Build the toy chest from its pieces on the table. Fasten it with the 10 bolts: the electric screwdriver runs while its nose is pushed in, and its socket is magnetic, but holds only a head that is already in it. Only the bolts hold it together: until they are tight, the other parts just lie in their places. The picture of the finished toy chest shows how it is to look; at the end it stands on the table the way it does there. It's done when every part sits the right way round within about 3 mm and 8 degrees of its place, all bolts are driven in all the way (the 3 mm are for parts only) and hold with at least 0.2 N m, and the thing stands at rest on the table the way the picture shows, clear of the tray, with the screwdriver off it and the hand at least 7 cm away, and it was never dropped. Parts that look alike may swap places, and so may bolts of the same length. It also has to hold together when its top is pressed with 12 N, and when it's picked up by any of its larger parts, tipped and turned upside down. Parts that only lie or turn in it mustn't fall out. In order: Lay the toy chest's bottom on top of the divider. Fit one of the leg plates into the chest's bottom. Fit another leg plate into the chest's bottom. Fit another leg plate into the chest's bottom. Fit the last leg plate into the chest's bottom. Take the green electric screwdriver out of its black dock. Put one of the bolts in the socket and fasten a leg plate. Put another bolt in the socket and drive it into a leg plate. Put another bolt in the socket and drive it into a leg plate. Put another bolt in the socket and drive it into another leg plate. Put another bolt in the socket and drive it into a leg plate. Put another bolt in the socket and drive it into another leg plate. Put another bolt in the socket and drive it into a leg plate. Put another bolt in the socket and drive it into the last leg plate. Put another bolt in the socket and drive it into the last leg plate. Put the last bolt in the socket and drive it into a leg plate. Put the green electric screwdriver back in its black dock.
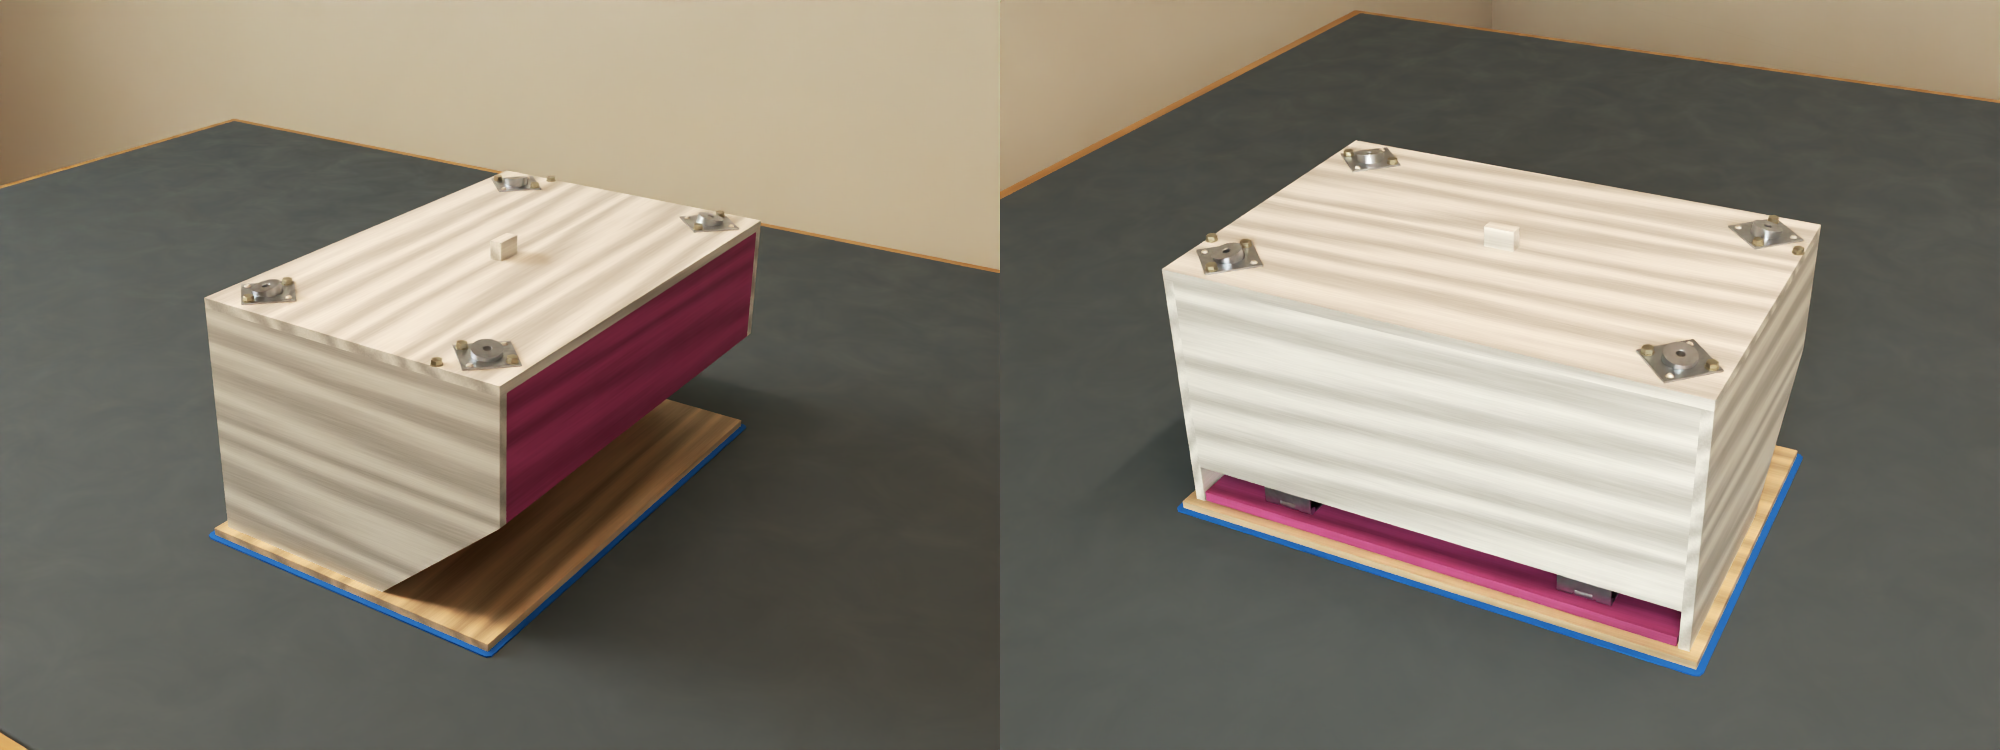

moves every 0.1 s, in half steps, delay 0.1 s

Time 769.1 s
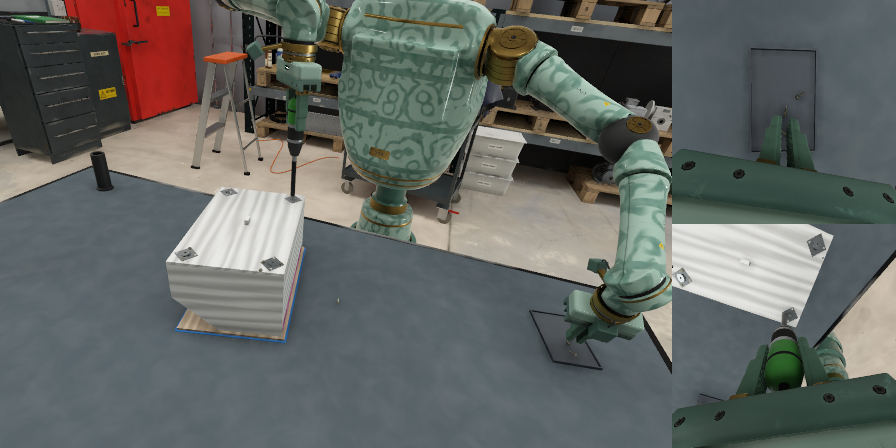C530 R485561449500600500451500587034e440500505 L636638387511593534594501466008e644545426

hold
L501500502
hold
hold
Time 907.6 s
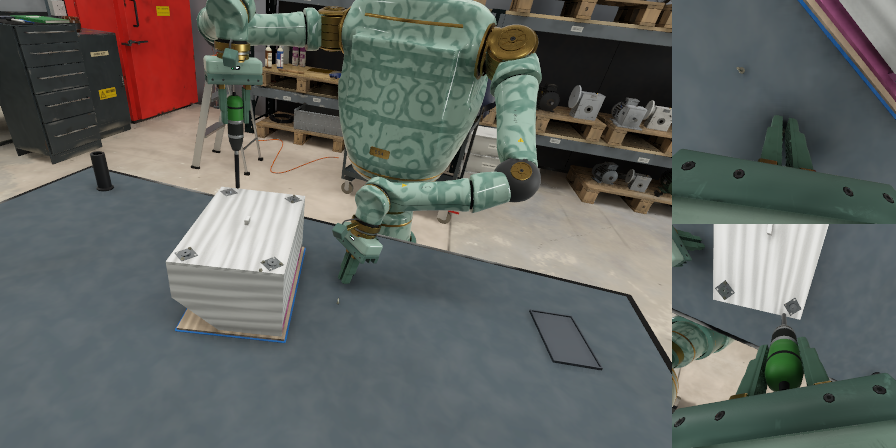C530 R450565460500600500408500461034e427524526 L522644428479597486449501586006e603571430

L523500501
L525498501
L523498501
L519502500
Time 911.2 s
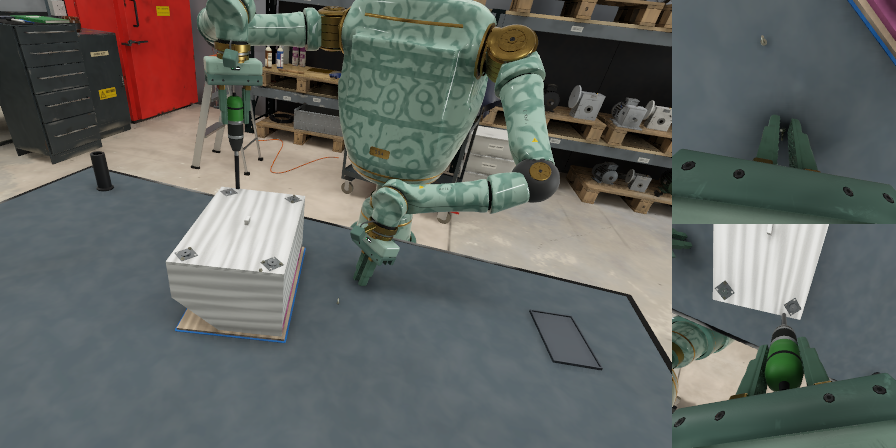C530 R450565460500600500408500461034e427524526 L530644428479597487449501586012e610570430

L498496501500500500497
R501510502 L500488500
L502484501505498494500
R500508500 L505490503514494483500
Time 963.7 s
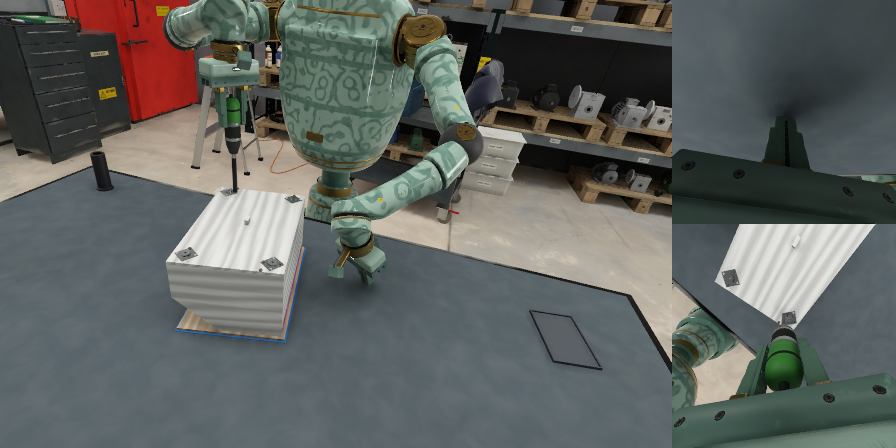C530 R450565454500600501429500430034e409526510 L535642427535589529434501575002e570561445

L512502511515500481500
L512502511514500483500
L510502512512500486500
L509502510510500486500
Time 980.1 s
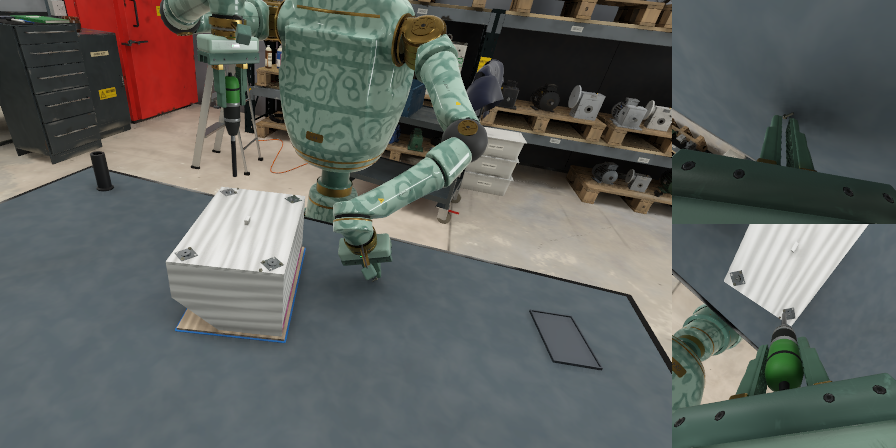C530 R450554454500600501429501430035e408517510 L539640432536588531407535507008e576557444

L500500500479468500500
L500500500479466500500
L500500500482466501500
L500500500482466501500
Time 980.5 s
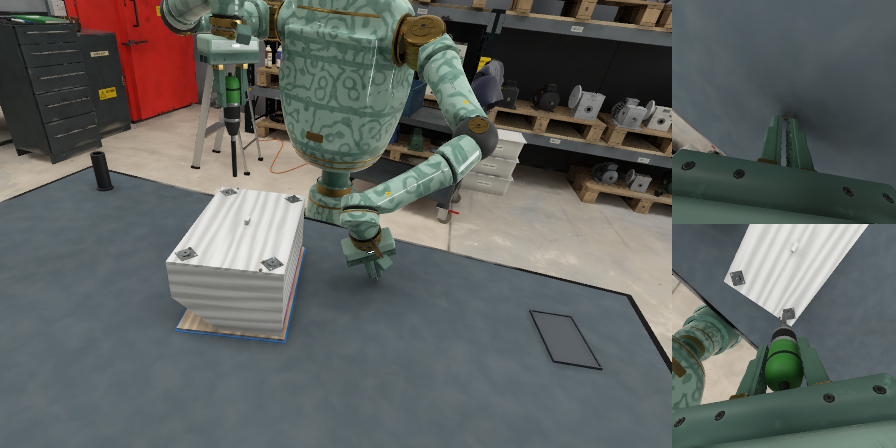C530 R450554454500600501429501430035e408517510 L539640432528593525408534479008e581555444

L501500502482466501500
L501500502482466501500
L500498500484466503500
L500498500485466505500
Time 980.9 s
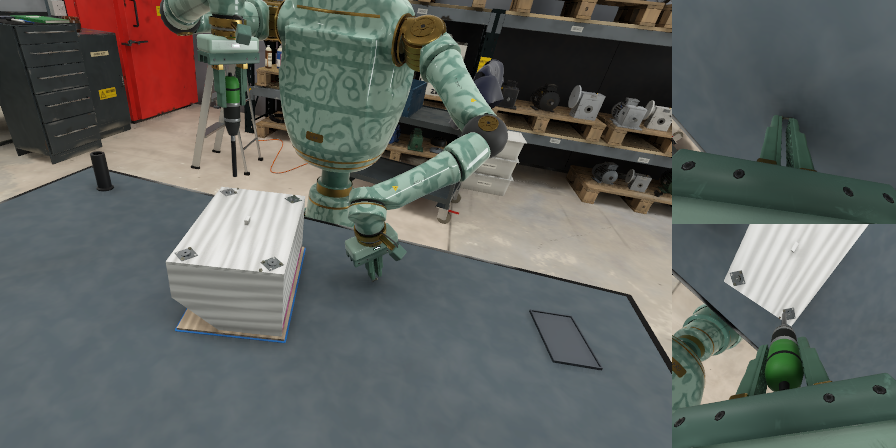C530 R450554454500600501429501430035e408517510 L538640432522595520415529455008e586554446

L498500501485466505500
L500500500485464505500
L498500501485464507500
L500500500487464506500
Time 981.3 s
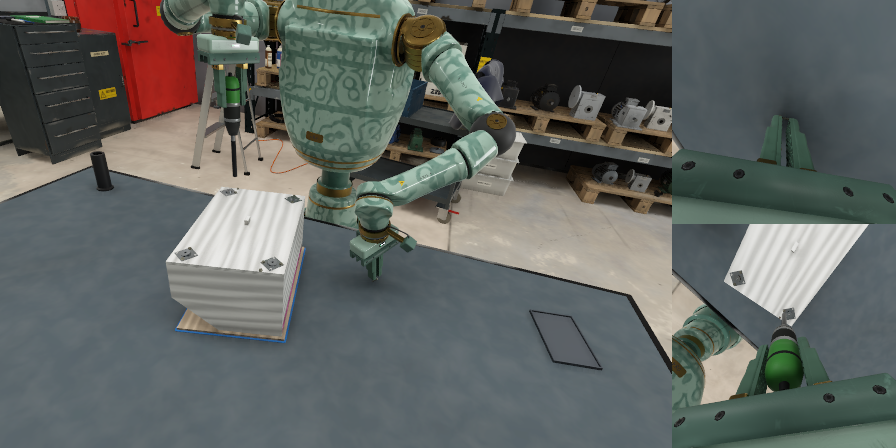C530 R450554454500600501429501430035e408517510 L538641432514598514430520432008e590553447

L500500500487464506500
L500498500488464508500
L500498500488464508500
L499498502490464507500
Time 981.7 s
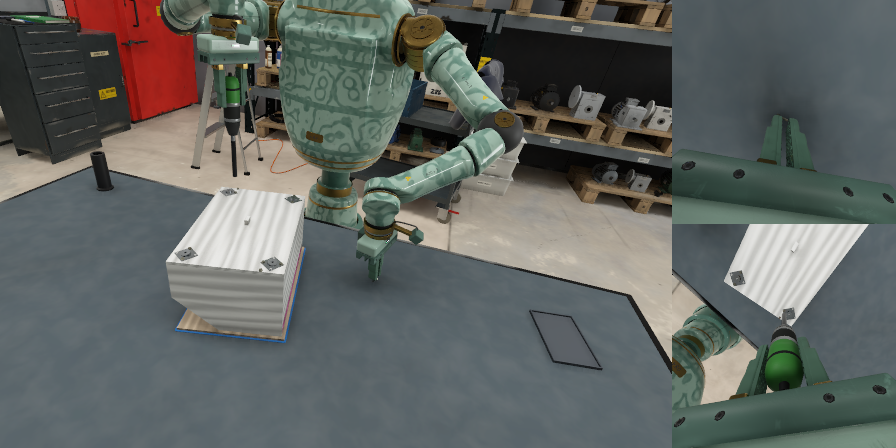C530 R450554454500600501429501430035e408517510 L538641432506600506453508412008e595552449

L498498501490464509500
L500500500490464509500
L500500500490464509500
L500498500491464511500
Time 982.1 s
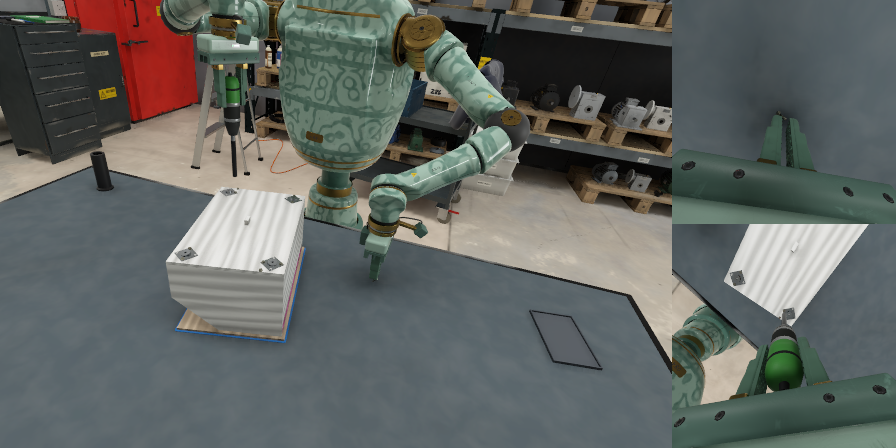C530 R450554454500600501429500430035e408517510 L537641432498600500478499403008e598551451

L500498500493464512500
L500498500493464512500
L498500501493464512500
L500500500493464512500
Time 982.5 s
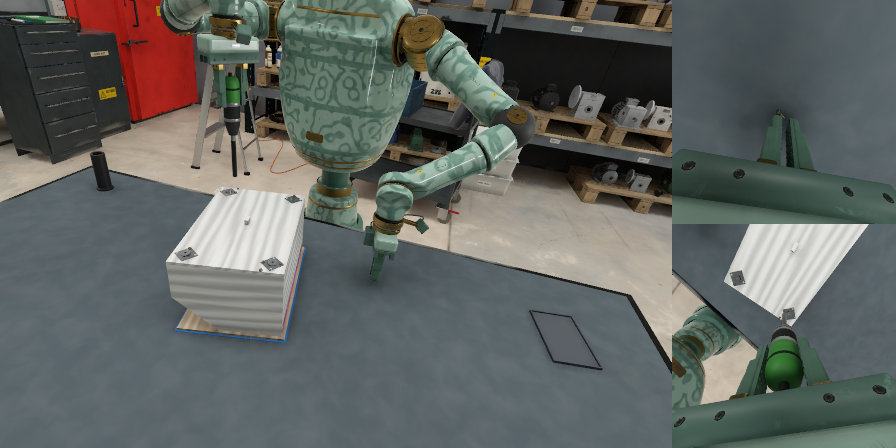C530 R450554454500600501429500430035e408517510 L537641431491599494501494400008e602550453

L500498500496464514500
L501498502496466514500
L500498500496466514500
L500498500496464516500
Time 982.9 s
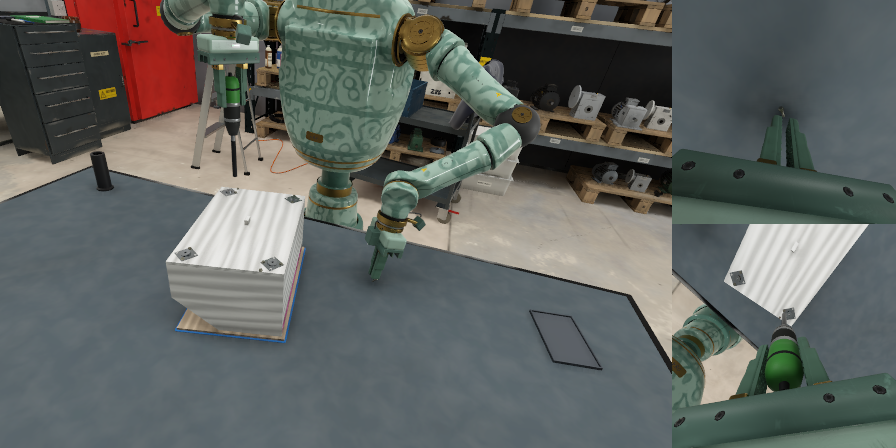C530 R450554454500600501429500430035e408517510 L537641431484598487528492404008e605549456

L499498502497464518500
L498498501499466517500
L500498500499466517500
L500498500499470517500
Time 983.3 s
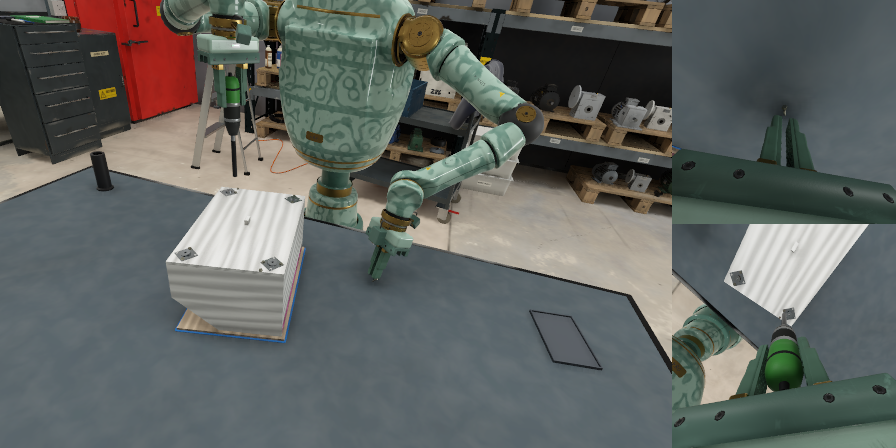C530 R450554454500600501429500430035e408517510 L536640431476595480556496417008e608549458

L501498502500476513500
L501498502500484508500
hold
hold
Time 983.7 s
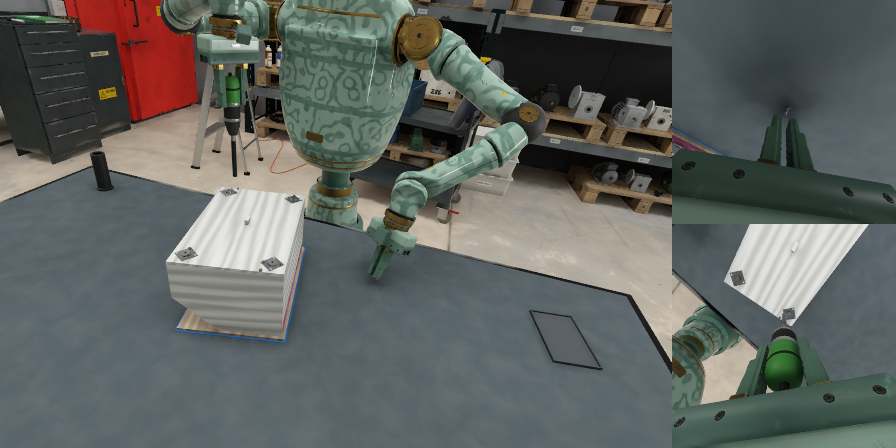C530 R450554454500600501429500430035e408517510 L536640431472593477566501424008e610549460

L500500500500500500500
hold
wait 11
L500504500
L499510498
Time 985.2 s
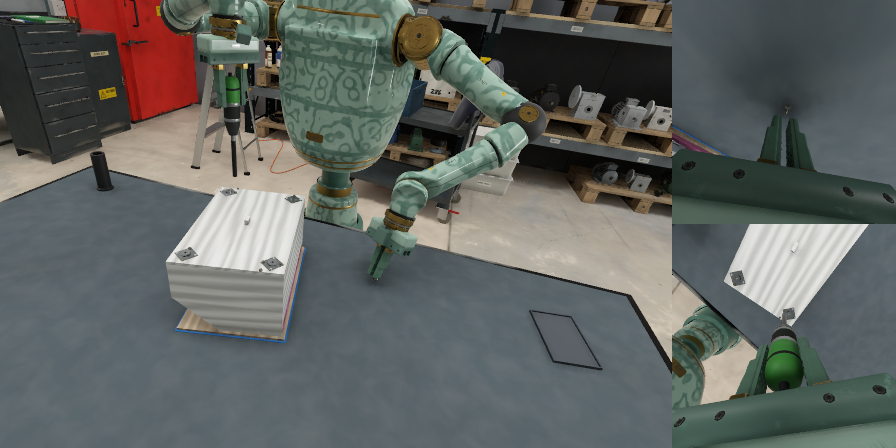C530 R450554454500600501429500430035e408517510 L536640431472593477566501425008e610549460

L499514498
L498514501
L501512502
L501508502
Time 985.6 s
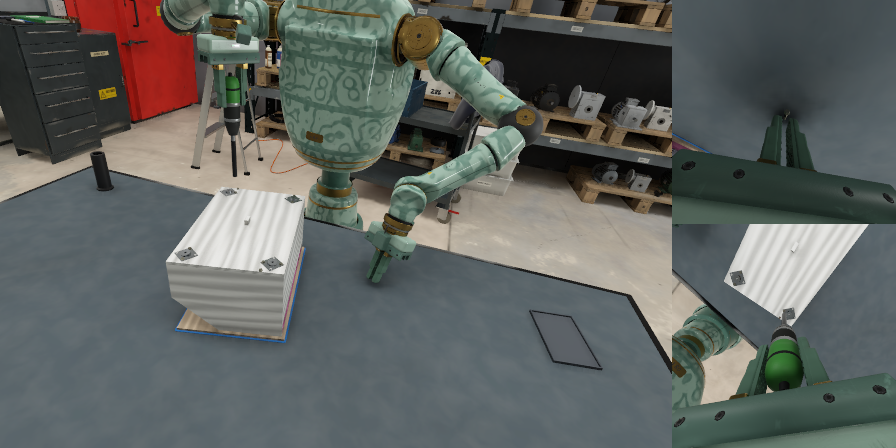C530 R450554454500600501429500430035e408517510 L536643430472593477566501425008e609551460

L500504500
L500502500
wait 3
L500502500500500500492
hold
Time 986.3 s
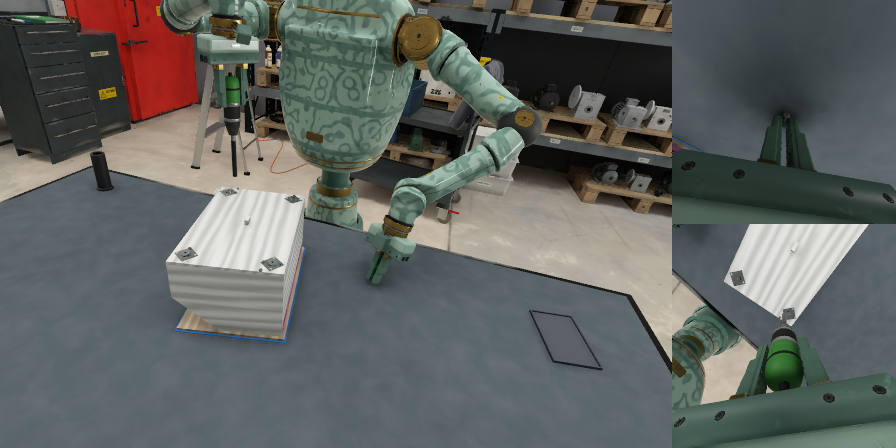C530 R450554454500600501429500430035e408517510 L536644430472593477566501425003e608551460

hold
hold
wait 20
L498500501
L499492502
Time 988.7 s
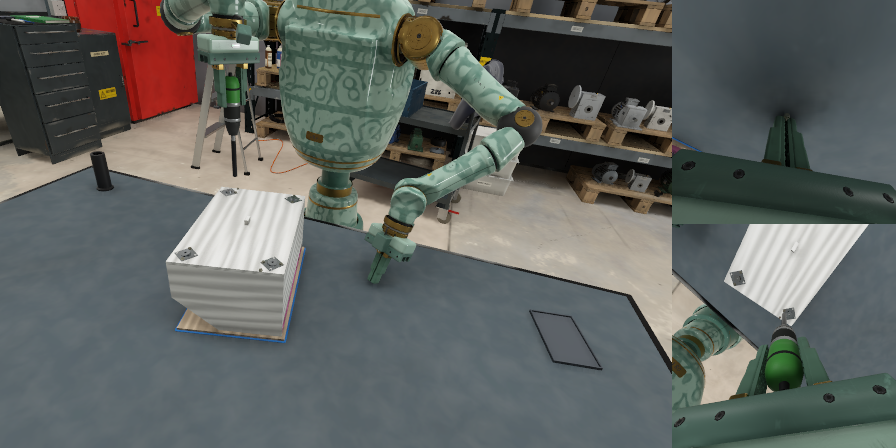C530 R450554454500600501429500430035e408517510 L536644430472593477566501425002e608551460

L499480502501498502500
L499468502504492505500
L497458503511486509500
L492448502517482514500
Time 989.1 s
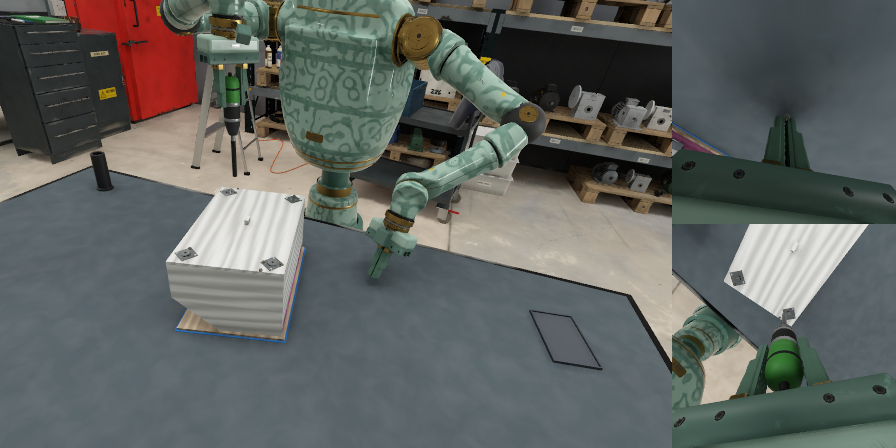C530 R450554454500600501429500430035e408517510 L536638431470593478570506428002e611548460

L488440502519478515500
L484438503522474516500
L478438505524474516500
L473438506524474516500
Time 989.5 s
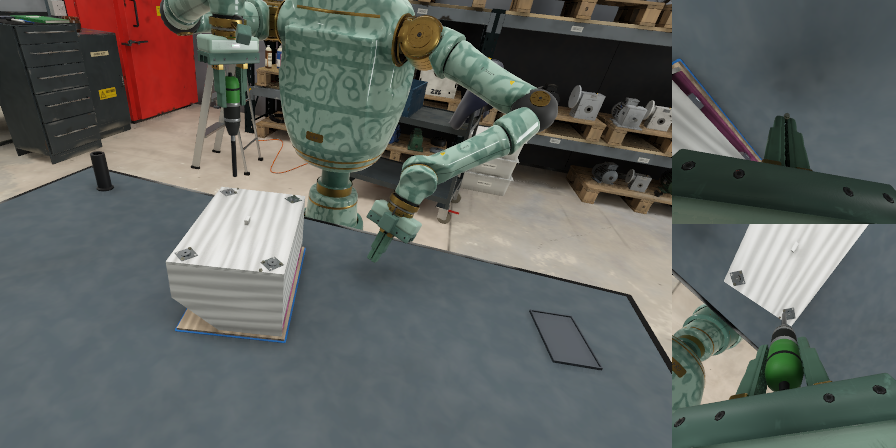C530 R450554454500600501429500430035e408517510 L532623431462592487580526447002e613540459

L468440506526474515500
L464444505526474515500
L460448506525476513500
L456450507527476513500
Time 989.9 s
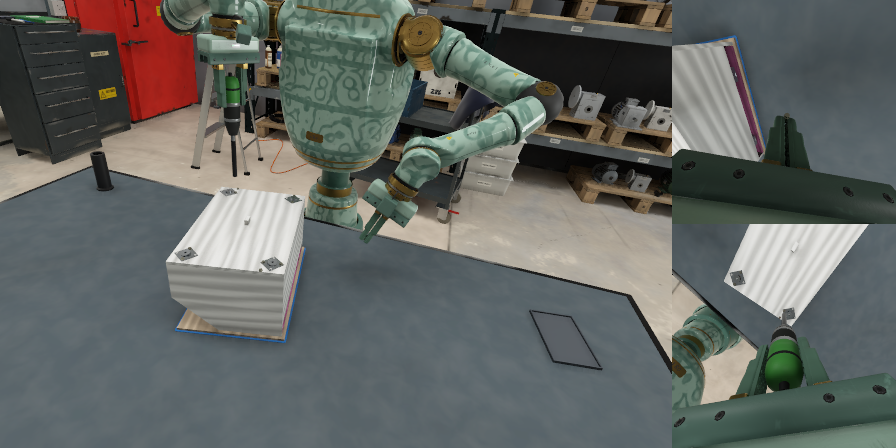C530 R450554454500600501429500430035e408517510 L524612432454589496585543469002e613537457

L452452506527476513500
L450454507528476510500
L446456508528476510500e478506482
L444460509528476510500
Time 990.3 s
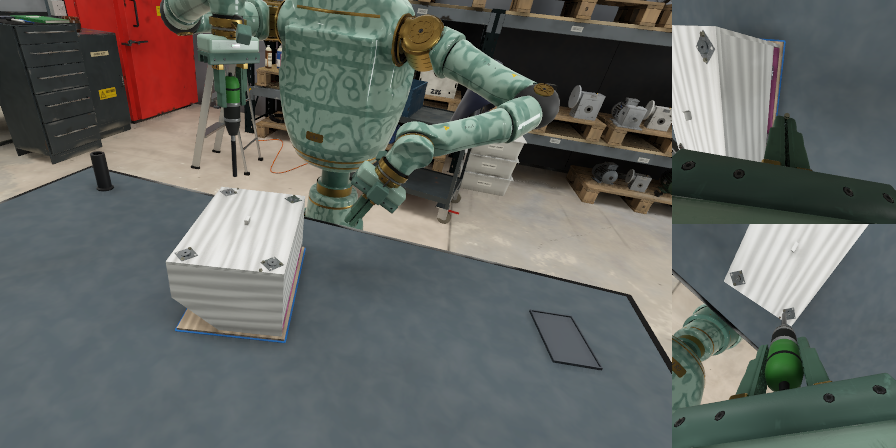C530 R450554454500600501429500430035e408516510 L514603433448585504585552492002e609539454

L442464507528476510500
L440470508530478508500
L440472508531478507500
L438474509531478507500
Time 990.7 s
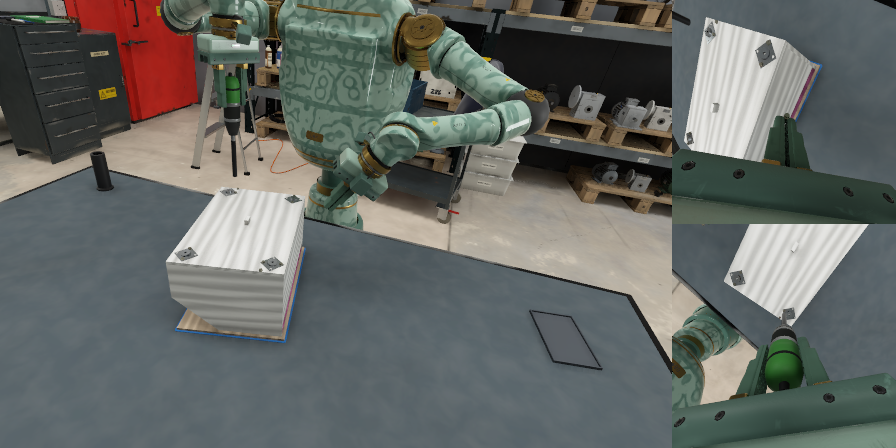C530 R450554454500600501429500430035e408516510 L502597434442580513581556518002e602543450

L438474509531478505500
L437478507531480505500
L435482505531480505500
L433484508532480503500
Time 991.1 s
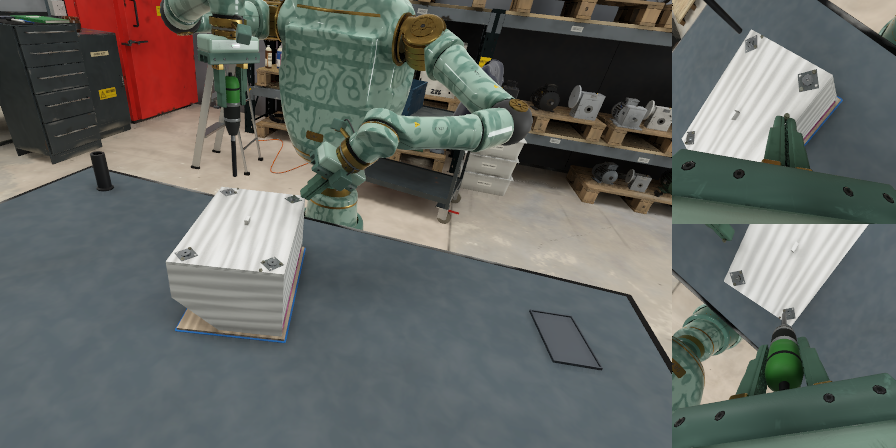C530 R450554454500600501429500430035e408516510 L488592435436574522574551543002e592548446

L436484509532480503500
L436486509532482503500
L436490511534482500500
L436494509534482500500
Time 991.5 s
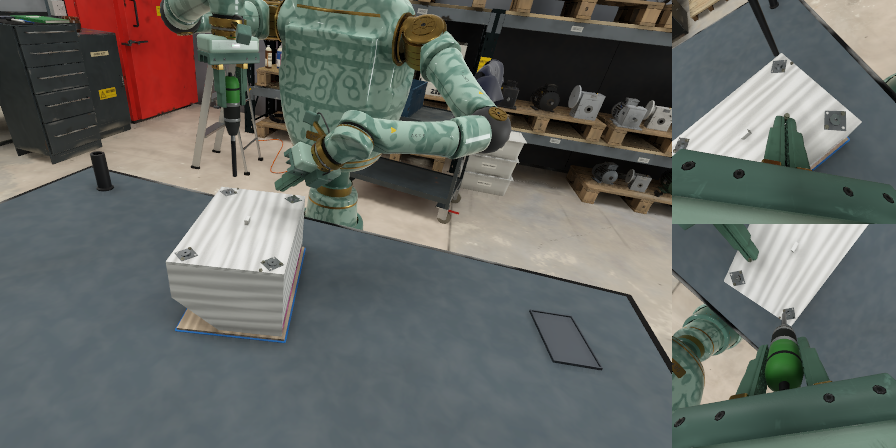C530 R450554454500600501429500430035e408516510 L474590437432567531567538564002e581551443

L436496509534484500500
L434500510534484500500
L435504512535484498500
L438512511535486498500
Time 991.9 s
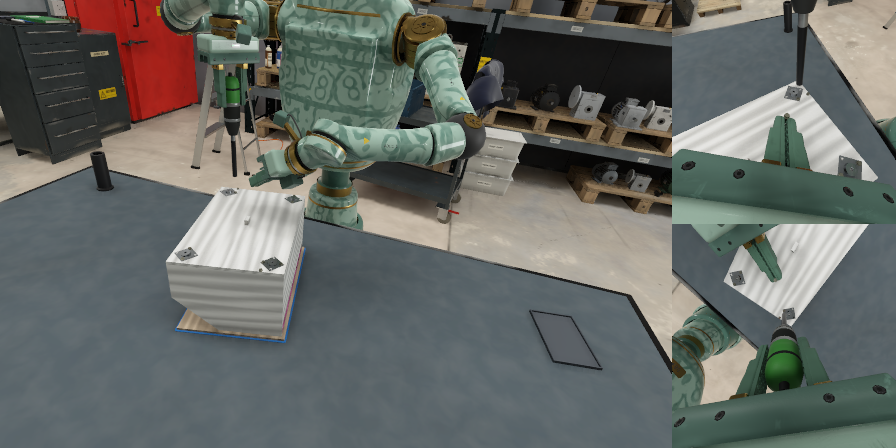C530 R450554454500600501429500430035e408516510 L460591439429558539558519579002e568555442

L445518511532486496500
L459520510527490498500
L478518509516492499500
L493510504508496500500
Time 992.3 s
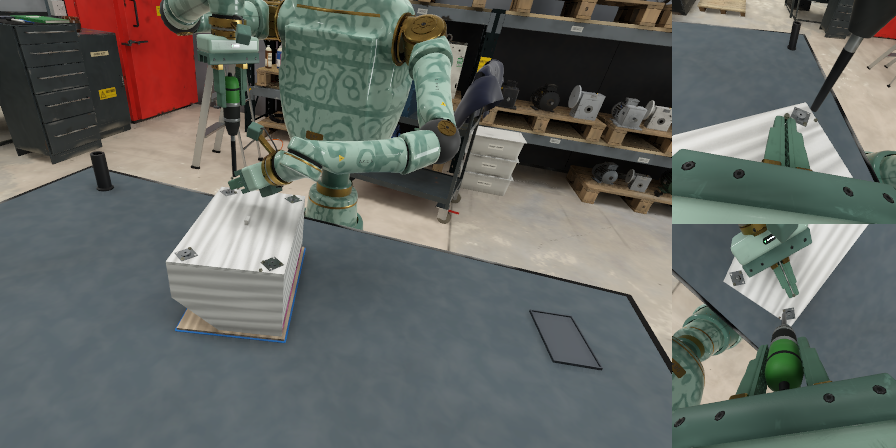C530 R450554454500600501429500430035e408516510 L451595441426551544552502585002e559560443

hold
hold
hold
hold
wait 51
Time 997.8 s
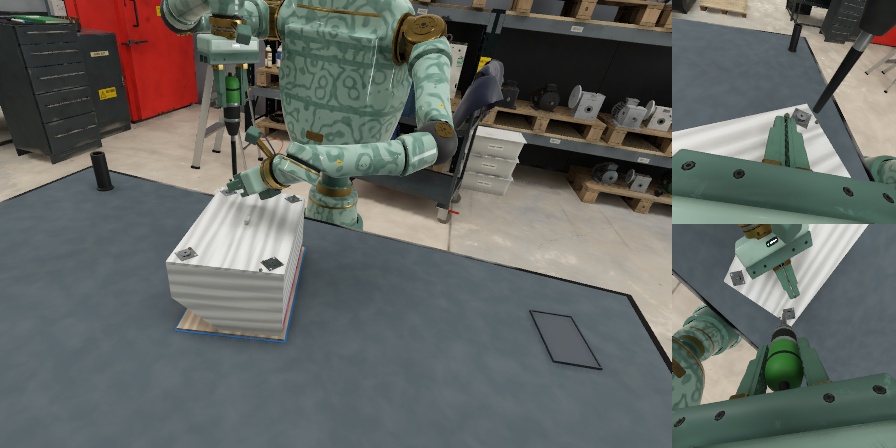C530 R450554454500600501429500430035e408516510 L451595441426551545552500585002e559560443

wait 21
R501494498500502500500
R501490491500504500500
R502480479499510502500
R504470465499516502500
R506466456500520500500
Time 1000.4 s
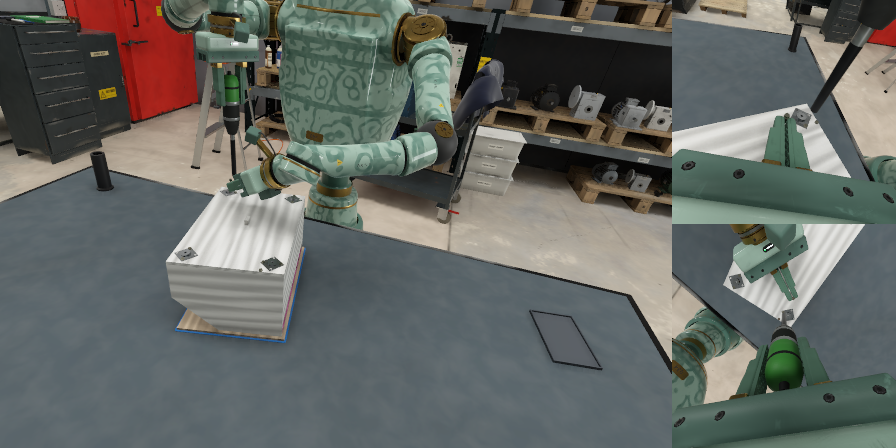C530 R450552451499600501425500434035e412513508 L451595441426551545552500585002e559560443

R505468455500522500500
R503478463498518501500
R503490476498512501500
R501500489
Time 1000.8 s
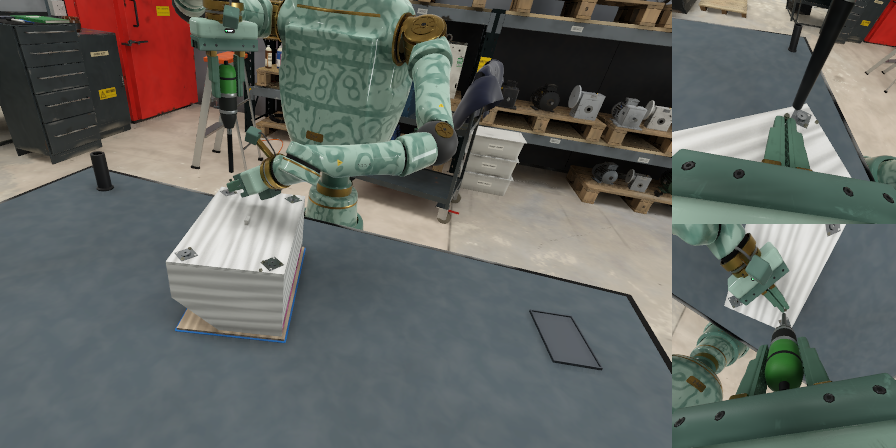C530 R451547442500600501416500446035e420509504 L451595441426551545552500585002e559560443

R499506496
R500506500
R501504502
L501498502
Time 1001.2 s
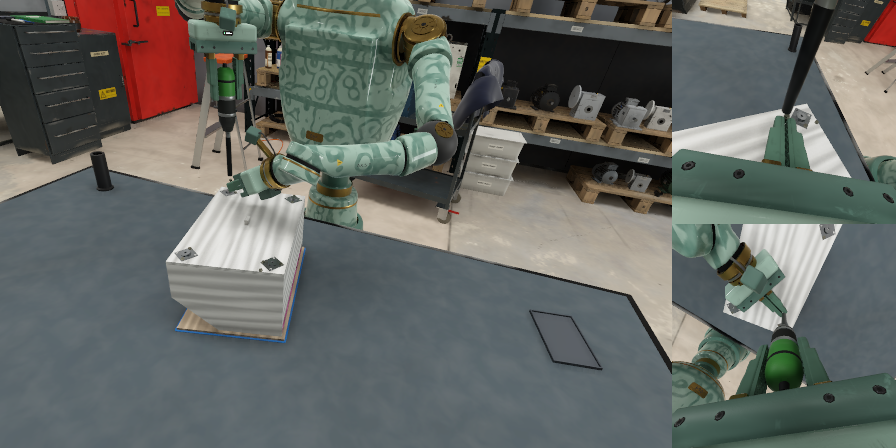C530 R451548441500600501416500446035e420510504 L451595441426551545552500585002e559560443

R501500502e499510498
hold
hold
hold
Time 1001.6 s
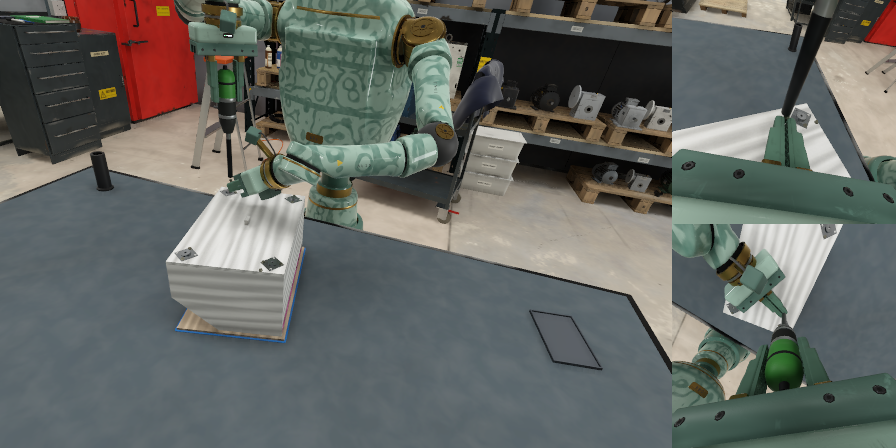C530 R450549441500600501416500446035e420511503 L451595441426551545552500585002e559561443

hold
hold
hold
hold
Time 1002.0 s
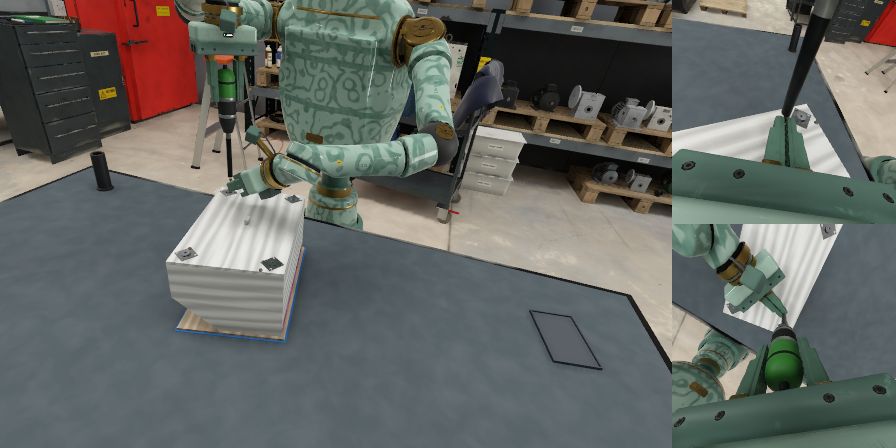C530 R451549441500600501416500446035e420511503 L451595441426551545552500585002e559561443

hold
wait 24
R501498504
R500500506
R500502506
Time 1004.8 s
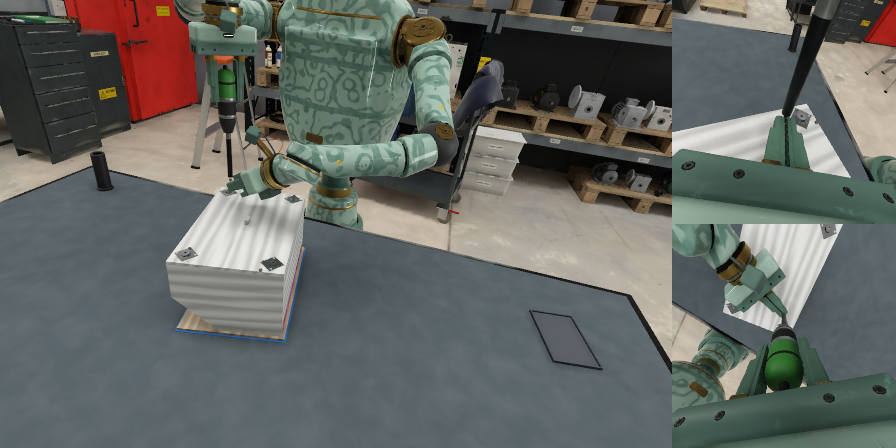C530 R451549442500600501416500446035e419511503 L451595441426551545552500585002e559561443

R499504504
R501504502
R501502502
R501500502500496500500
